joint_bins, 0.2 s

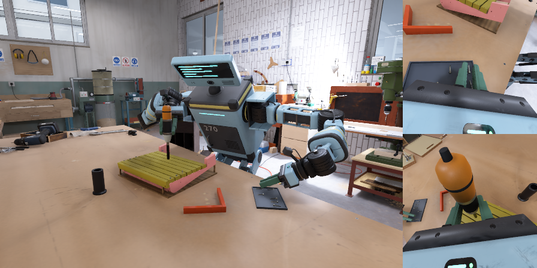R joints 115 7 -61 91 -136 74 39, 635 103 975, 66 49 -57, 60 -80 1, 35. L joints 108 86 -90 87 -27 68 -98, 476 432 791, 22 -83 -51, -97 -25 0, 13. Torso joints 267. Base. Camera 1240 719 1153, -78 -59 -22, -60 80 0

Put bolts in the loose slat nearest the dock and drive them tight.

132 109 128 99 146 109 97 0 128 128 128 128 128 128 128 30 128 128 128 128
